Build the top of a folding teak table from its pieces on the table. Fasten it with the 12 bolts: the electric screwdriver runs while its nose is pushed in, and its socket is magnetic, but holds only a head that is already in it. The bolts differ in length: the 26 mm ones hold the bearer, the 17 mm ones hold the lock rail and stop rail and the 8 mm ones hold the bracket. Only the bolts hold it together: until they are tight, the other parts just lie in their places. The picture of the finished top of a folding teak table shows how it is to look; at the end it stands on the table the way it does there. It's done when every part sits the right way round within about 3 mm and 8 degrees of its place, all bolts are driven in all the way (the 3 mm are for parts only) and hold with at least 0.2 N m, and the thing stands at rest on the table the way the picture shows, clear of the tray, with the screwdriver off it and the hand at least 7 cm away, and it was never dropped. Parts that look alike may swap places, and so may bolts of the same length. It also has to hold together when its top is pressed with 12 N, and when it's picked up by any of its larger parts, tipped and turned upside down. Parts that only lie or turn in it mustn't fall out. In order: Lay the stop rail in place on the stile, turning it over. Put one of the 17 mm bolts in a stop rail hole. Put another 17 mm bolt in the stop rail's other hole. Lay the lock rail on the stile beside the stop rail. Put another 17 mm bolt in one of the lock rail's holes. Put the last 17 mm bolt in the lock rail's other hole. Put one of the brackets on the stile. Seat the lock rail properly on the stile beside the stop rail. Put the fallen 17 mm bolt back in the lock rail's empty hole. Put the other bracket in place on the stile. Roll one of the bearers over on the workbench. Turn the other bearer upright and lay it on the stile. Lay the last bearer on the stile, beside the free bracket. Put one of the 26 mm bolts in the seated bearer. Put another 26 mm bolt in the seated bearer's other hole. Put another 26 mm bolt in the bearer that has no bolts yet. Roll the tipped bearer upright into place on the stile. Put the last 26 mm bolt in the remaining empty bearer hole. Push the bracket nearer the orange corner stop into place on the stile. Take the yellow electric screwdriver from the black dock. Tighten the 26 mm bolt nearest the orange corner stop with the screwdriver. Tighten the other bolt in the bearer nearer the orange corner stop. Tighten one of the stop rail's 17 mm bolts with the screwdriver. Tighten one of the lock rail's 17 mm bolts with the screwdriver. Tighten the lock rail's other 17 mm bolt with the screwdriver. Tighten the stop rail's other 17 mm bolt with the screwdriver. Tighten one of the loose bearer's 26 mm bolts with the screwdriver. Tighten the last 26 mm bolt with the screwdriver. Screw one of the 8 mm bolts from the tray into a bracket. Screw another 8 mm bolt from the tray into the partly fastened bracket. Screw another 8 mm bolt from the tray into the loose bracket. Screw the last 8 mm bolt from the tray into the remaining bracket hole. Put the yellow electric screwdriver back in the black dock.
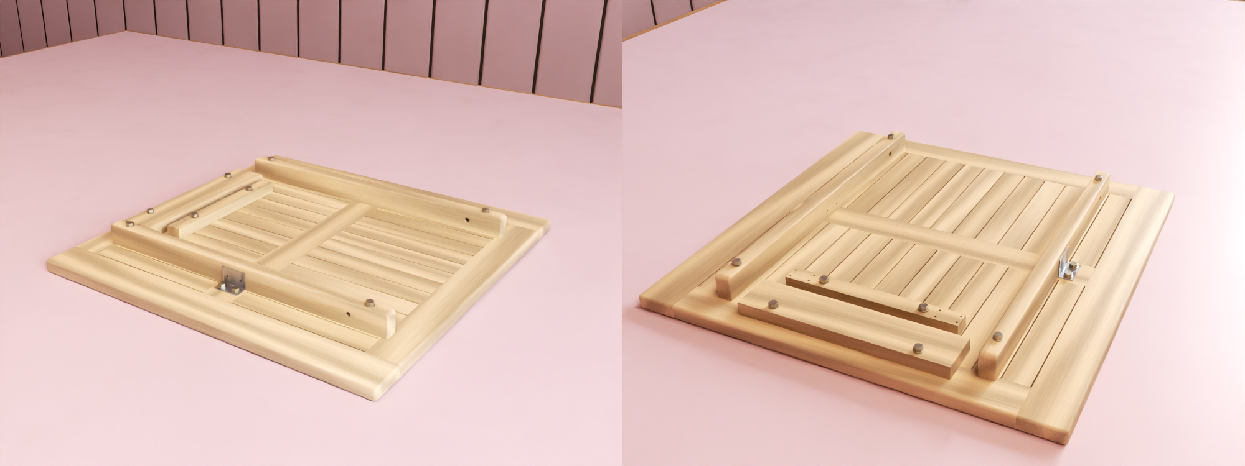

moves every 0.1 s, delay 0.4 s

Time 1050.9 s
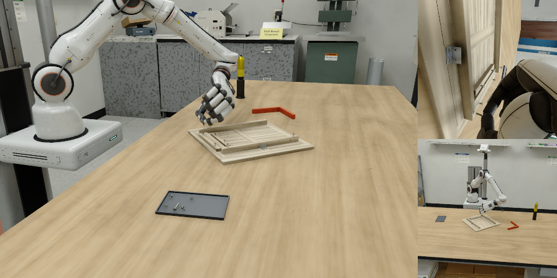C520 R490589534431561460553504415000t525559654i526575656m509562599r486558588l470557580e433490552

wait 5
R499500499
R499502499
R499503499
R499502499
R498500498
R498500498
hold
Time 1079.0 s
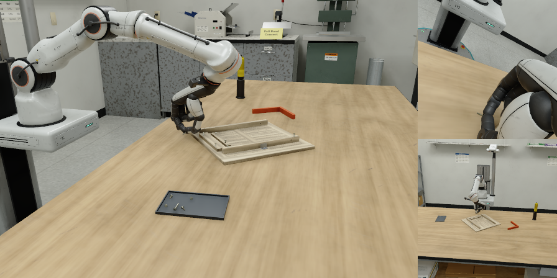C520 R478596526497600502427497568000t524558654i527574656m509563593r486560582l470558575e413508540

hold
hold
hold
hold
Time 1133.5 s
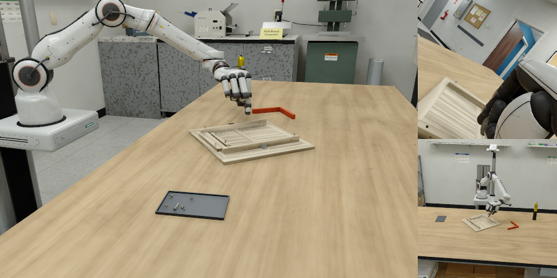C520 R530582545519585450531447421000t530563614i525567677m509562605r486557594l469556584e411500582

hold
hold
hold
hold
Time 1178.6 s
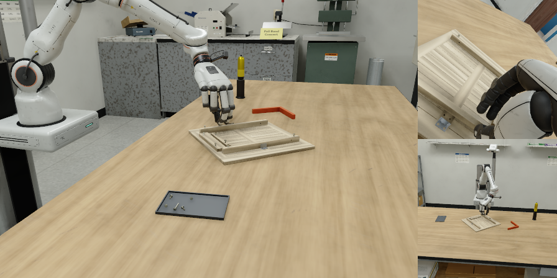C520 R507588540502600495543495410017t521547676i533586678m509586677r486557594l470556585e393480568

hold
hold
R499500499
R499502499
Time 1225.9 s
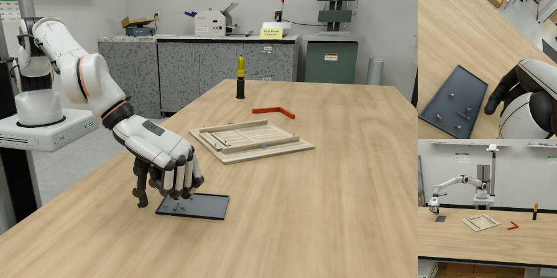C520 R476593409503600499598497478045t521505677i526580655m509563594r485559584l470557576e384515498

hold
hold
hold
hold
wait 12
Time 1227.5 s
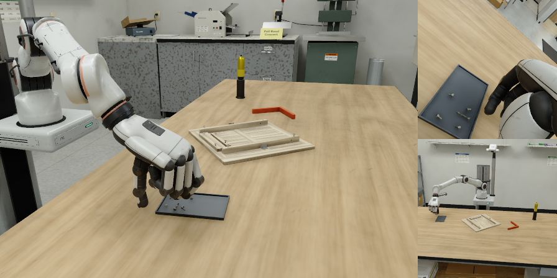C520 R476593409503600499598497478045t521505677i526580655m509563594r485559584l470557576e384515498

hold
hold
hold
hold
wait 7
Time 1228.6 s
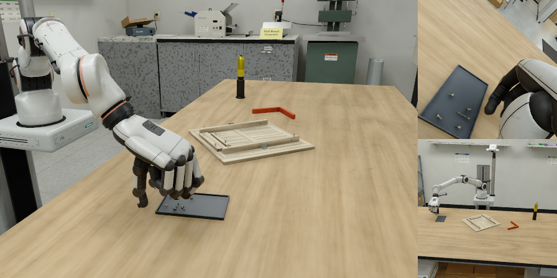C520 R476593409503600499598497478046t521505677i526580655m509563594r485559584l470557576e384515498

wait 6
Rt502500500
Rt501502500i500498501
Rt503524495i498499513m500500502
Rt505548473i498493520m500498505r500500503l500500501
Rt506552449i498491518m500498506r500498507l500499502
Rt502534444i500489508m500498506r500500506l499499502
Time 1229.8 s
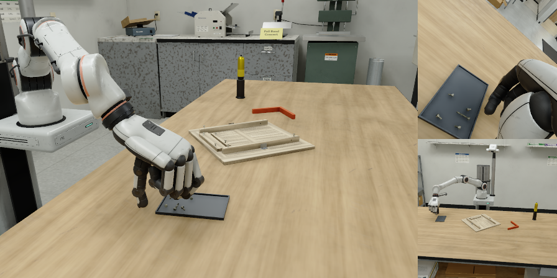C520 R476593409503600499598497478046t522504677i526580655m509563594r485559584l470557576e384515498

Rt500511465m500499505r500501505l500497505
Rt501501484i501494498m500500503r500500503
Ri500498499m500501503l500498504
Rt501500497l500500502
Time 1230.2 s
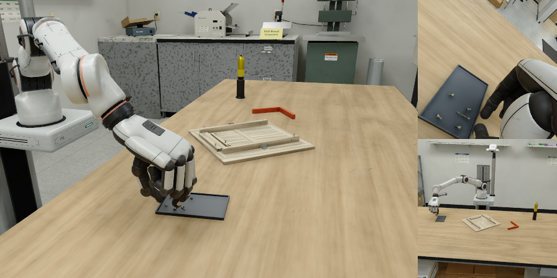C520 R476593409503600499598497478000t529552653i524576676m509561598r485559587l469557577e384515498

Rt500500498m499502502r500499501l500501502
R499498501499500498500l500501502
R498496502498500492500t500500499
R496494502497500487500
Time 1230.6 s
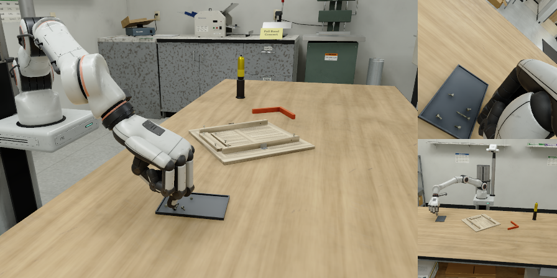C520 R476593409503600499598497478000t529563617i525567676m509560603r486559592l469554582e384515498

R494493502497500485500
R494495501497500485500
R494495502497500485500
R494496502497500485500
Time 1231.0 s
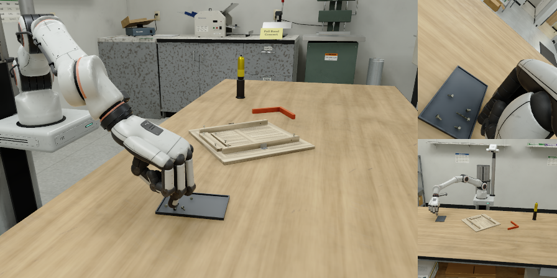C520 R476593409506600499597494478000t530563614i524568677m508562605r486557593l469555584e383512499

R495495501497500485500
R496496501498501487500
R497497500499501493500
hold
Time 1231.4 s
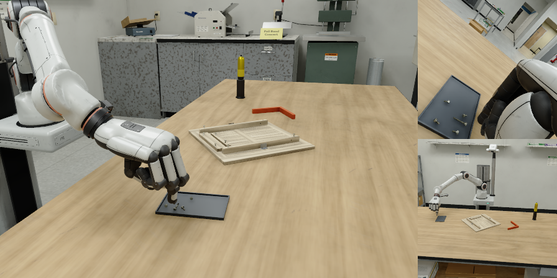C520 R475590410530595493593469480000t530563614i524568677m508562605r486557593l469555585e377503501

hold
hold
hold
hold
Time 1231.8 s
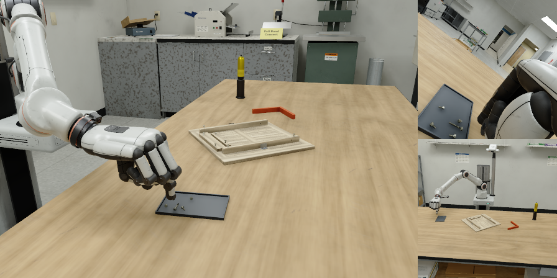C520 R475588409546588489586453480000t530563614i524568677m508562605r486557593l469555585e373501500

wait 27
R500499502
R501502507499499499500
R502506513
R502508515
R502507514
R502506511
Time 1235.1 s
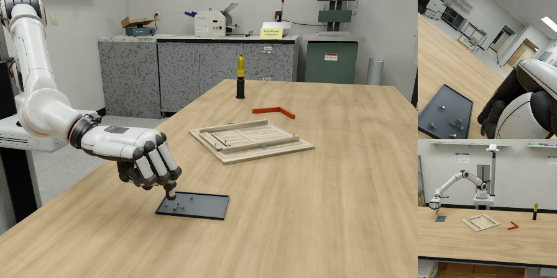C520 R475589409545588489586453480000t530563614i524568677m508562605r486557593l469555585e373501500

R501506508
R500506506
R500505504
R500502502
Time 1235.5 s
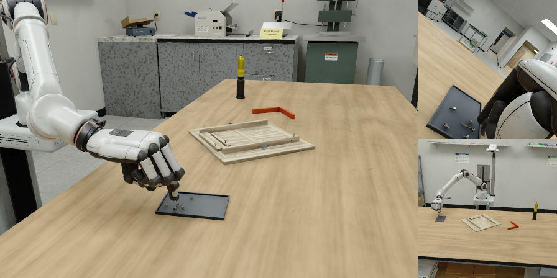C520 R476592415546588489586452481000t530563614i524568677m508562605r486557593l469555585e374499502

R499500501
hold
hold
hold
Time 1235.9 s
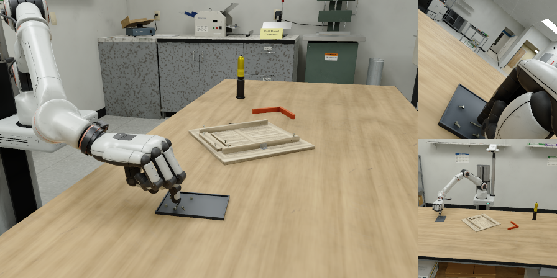C520 R476595417546588489586452481000t530563614i524568677m508562605r486557593l469555585e375500502

hold
R500500501
R500501501
R500501501
R499500501
R499500502
R499500501
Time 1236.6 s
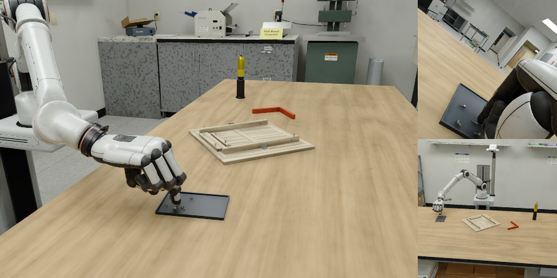C520 R476596417546588489586453481000t530563614i524568677m508562605r486557593l469555585e375500502

R500500501
hold
R500500503i499503501
R500500504
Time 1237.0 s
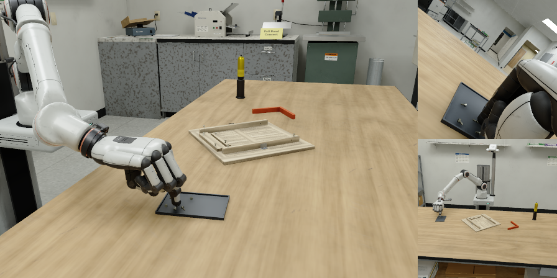C520 R476596417546588489586452481000t530563614i524568677m508562605r486557593l469555585e375500502

R500500505
R500500505i500502501
R501499505
R501499505i500499500
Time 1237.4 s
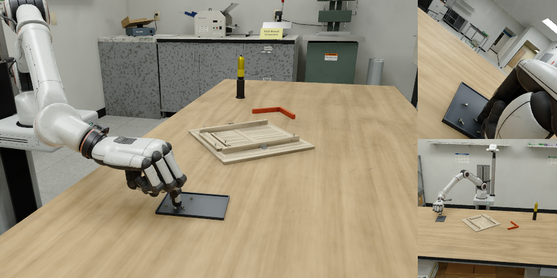C520 R476597417546588489586452481000t530563614i524569677m508562605r486557593l469555585e375500502

R500500505i501494498
R500499505i501493498
R500499505i501493498
R501500505i501494498
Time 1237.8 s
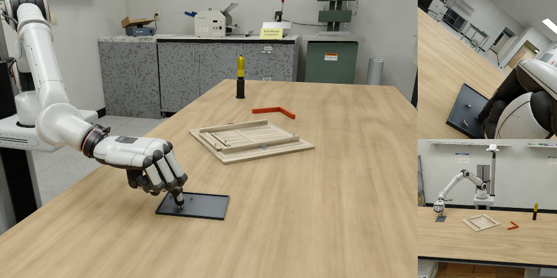C520 R477597419546588489586452481000t530563614i524573678m508562605r486557593l469555585e375499503

R500500505i500497499
R500500505
hold
Ri500501500
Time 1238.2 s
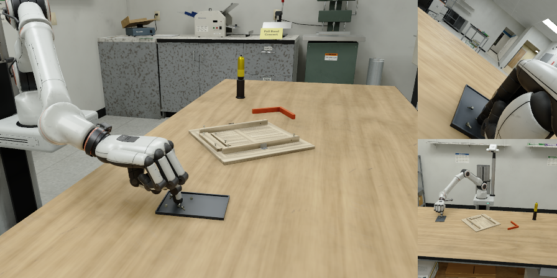C520 R477597421546588489586452481000t530563614i525566676m508562605r486557593l469555585e375498504

R499499501
hold
hold
hold
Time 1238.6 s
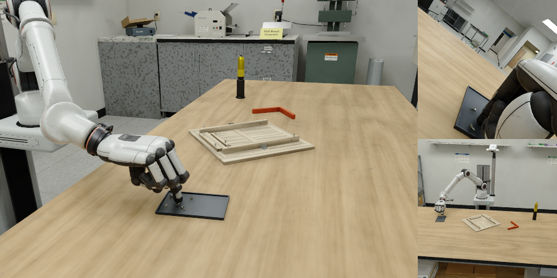C520 R478597422546588489586452481000t530563614i525565676m508562605r486557593l469555585e376498504

R499497501
R499495500i499502501
R498490495
R497484488
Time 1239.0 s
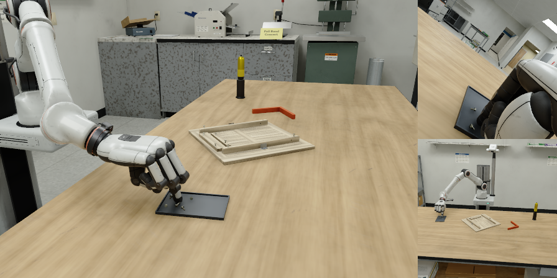C520 R478597422546588489586452481000t530562614i525564676m508562605r486557593l469555585e376498504

R496480483i500503501
R495480482
R495481482
R495481482i499502501
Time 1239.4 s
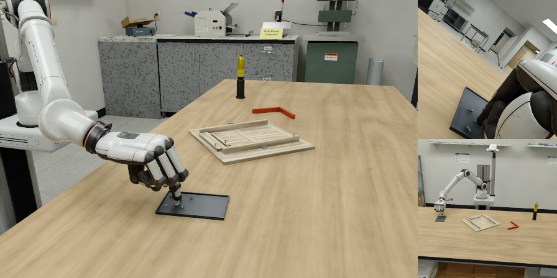C520 R477595421546588489586453481000t530562614i525565676m508562605r486557593l469555585e375497504

R496486487
hold
hold
R500499501
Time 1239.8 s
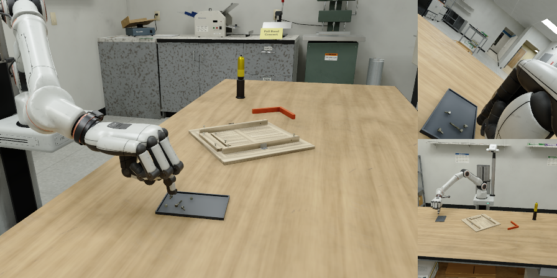C520 R475587412546588489586453481000t530562614i525566676m508562605r486557593l469555585e373499502

hold
hold
hold
hold
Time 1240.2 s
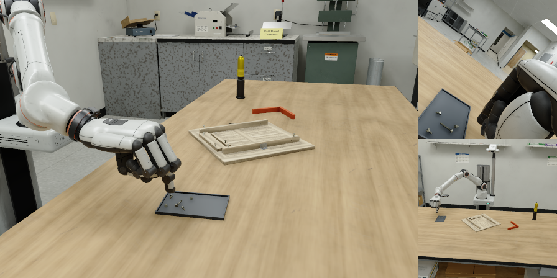C520 R475584410546588489586453481000t530563614i524568677m508562605r486557593l469555585e373500501

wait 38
Rt500500504i499506502
Rt499497526i497525506
Rt495473555i496555505
Rt492433557i498568499
Rt493427534i498550496l501500500
Ri501524495
Ri501511497
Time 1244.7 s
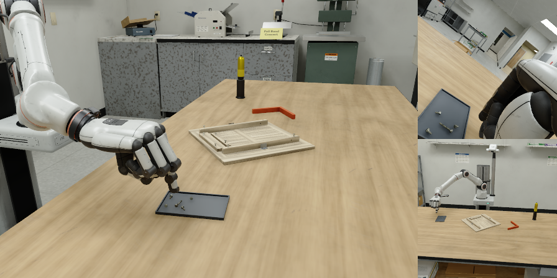C520 R475584410546588489586453481000t529562629i522583681m508562605r486557593l469555585e373500501

Rt500493499
hold
hold
R500499501501499502500t500509501i500495501
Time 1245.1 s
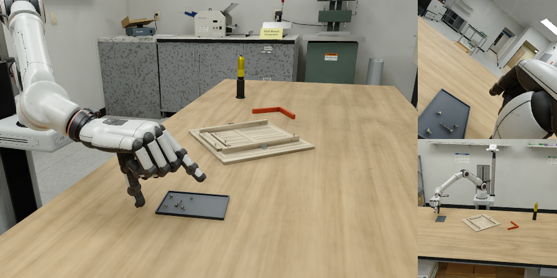C520 R475584410546588489586453481091t521488676i521640679m508562605r486557593l469555585e373500501

R502502500502500507500t500512502i500489502
R503505499503500512500t500513501
R504507500503500514500t500512500i500489500
R503507499503501515500t500510500i500489500
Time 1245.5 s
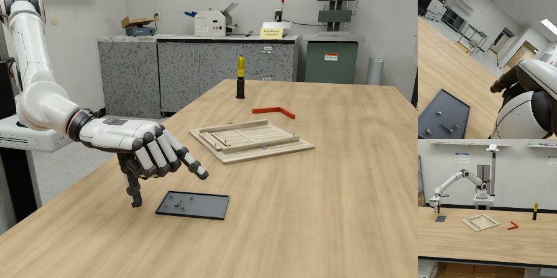C520 R474585410546588489586453481100t522484675i522648676m508562605r486557593l469555585e373500501

R503505499503501515500t500511500i500490500
R504505498502500515500t500512500i500489500
R504507498502500515500t500511500i500489500
R503507499502501513500t500510500i500490500
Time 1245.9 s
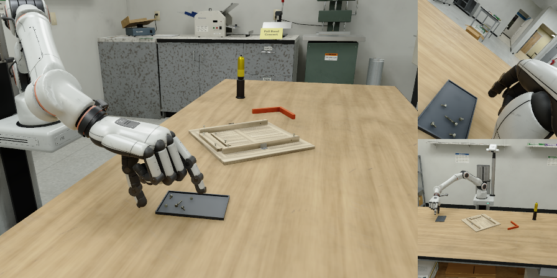C520 R475588409532594494592467480078t522499677i522635678m508562605r486557593l469555585e376503500

R501503500501501507500t500508497i500489493
Rt500509491i500489487
Rt500510484i501488480
Rt501507486i502489485
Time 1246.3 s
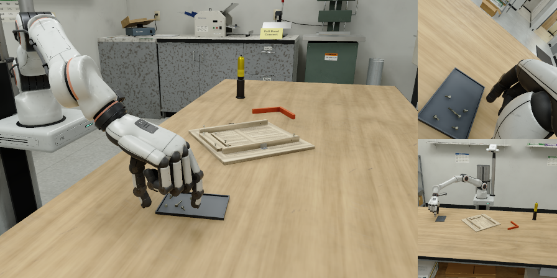C520 R476592408507600499597493478055t522515677i522619678m508562605r486557593l469555585e382512498

Rt500503491i502490491
Rt501506492i501490498
Rt501511494i501489499
Rt502511496i502488500
